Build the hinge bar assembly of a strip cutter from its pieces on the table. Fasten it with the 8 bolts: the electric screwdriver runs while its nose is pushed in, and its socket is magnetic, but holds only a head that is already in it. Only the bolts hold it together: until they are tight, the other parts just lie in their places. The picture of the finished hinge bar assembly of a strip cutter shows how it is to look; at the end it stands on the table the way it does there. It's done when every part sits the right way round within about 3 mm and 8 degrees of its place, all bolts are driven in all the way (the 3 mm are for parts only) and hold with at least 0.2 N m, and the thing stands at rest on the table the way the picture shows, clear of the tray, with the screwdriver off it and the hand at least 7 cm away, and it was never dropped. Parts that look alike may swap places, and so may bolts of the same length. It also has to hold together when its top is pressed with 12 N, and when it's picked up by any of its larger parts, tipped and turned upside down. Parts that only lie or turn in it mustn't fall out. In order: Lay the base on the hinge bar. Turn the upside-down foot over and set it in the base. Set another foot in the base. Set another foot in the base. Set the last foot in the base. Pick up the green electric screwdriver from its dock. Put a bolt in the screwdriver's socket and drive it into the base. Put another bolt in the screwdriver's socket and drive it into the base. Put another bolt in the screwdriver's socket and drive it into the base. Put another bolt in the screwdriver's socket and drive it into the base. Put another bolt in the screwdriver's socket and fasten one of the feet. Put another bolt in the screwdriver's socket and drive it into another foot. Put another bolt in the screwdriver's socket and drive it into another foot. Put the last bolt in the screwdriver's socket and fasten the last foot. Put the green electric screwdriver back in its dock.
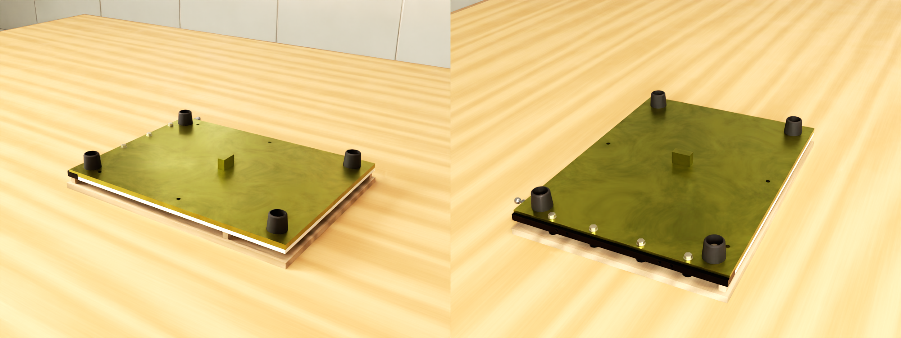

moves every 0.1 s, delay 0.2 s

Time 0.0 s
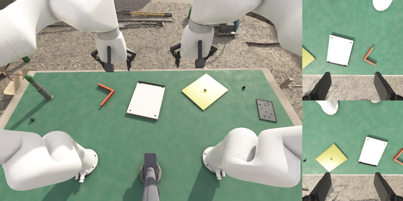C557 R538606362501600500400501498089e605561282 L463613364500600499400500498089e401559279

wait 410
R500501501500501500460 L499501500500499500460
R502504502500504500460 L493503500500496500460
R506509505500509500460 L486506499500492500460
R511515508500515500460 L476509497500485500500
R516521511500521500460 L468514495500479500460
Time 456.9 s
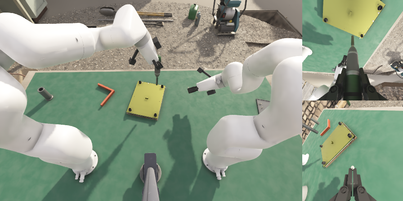C557 R553675383425564513554550568002e582559305 L508626386545589509480500598029e423558292

R463500501522481504500
R462499503523481504500
R462500503521483503500
R466500504517487503500
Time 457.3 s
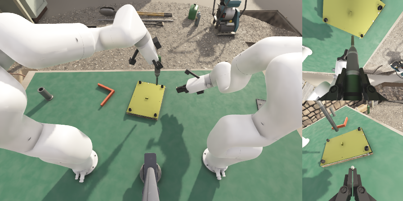C557 R537675383418556509526523594002e580560310 L508626386544589509480500598029e423558292

R468500503512491502500
R470500502507495501500
R472499501503498500500
R477500501501500500500
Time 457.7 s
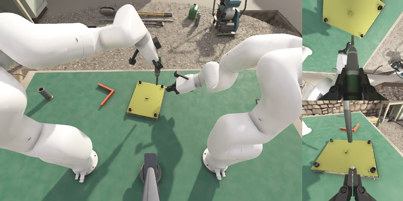C557 R522675385415552506508502600002e578562315 L508626386544589509480500598029e423558292

R481499502
R488499502
R493499501
hold
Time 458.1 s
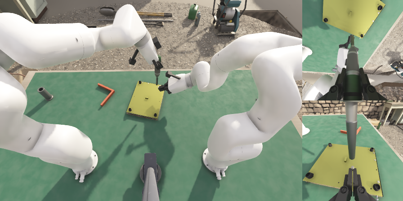C557 R512675385414551506507501600002e576562316 L508626386545589509480500598029e423558292

hold
hold
hold
hold
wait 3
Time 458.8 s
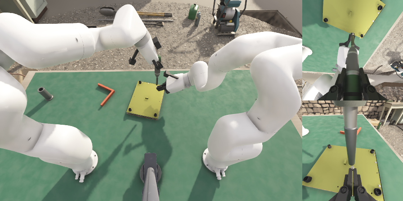C557 R511675386415552506507500600002e575562316 L508626386545589509480500598029e423558292

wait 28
R500498500
R500496500500499500500
R500494500
R500492500500498500500
R500492500
R500493500
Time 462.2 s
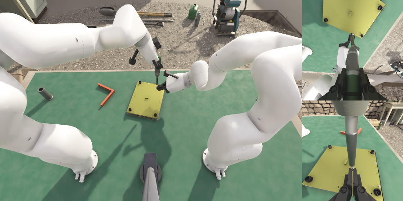C557 R511673386414552505506500600002e576562314 L508626386545589509480500598029e423558292

R500495499
R500496499
hold
R500498500
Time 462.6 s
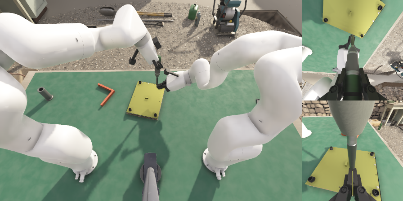C557 R511670385414552504505500600002e576561312 L508626386545589509480500598029e423558292

R500499500500501500500
R500499499500503500500 L500499500
R499500499500505500500
R500500499500507500500
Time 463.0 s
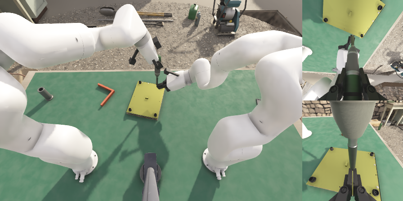C557 R511669385415552505506501600002e576561311 L508626386545589509480500598029e423558292

R500500499500508499500
R500500499500509499500
R499499498500509500500
R500499498500508500500
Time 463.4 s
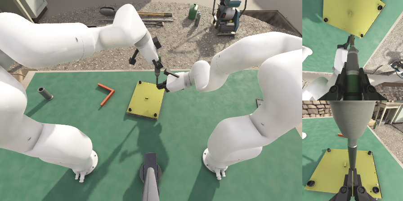C557 R511669385416552514517501599002e576559307 L508626386544589509480500598029e423558292

R500500498500508500500
R500500498500508500500
R499500498500507500500
R500500499500505500500
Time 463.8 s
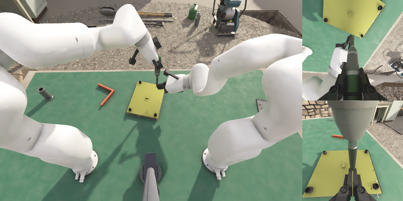C557 R511669384418552525529501596002e576559303 L508626386544589509480500598029e423558292

R500500499 L500499500501500499500
R500500499500501500500
hold
R499500500 L500499501501500500500
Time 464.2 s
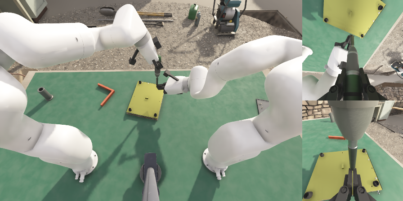C557 R511669384420552530535501594002e576558302 L508626386545589509480500598029e423558292

hold
hold
L500499500
hold
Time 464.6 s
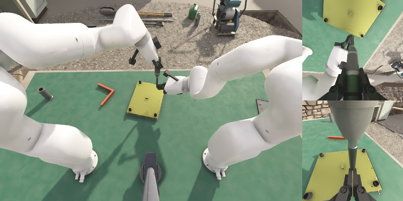C557 R511669384420552530535501593002e575558302 L508626386545589509480500598029e423558292

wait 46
R500500500500500500514
R500500500500500500504
hold
R500500500
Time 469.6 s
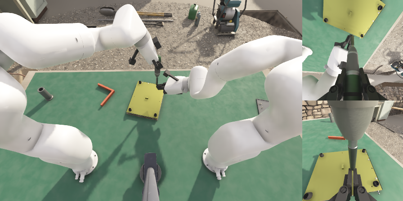C557 R511669384420552530535501594013e575558302 L508626386545589510480499598029e423558292

hold
R502500499
R505501498
R513500495498501500500
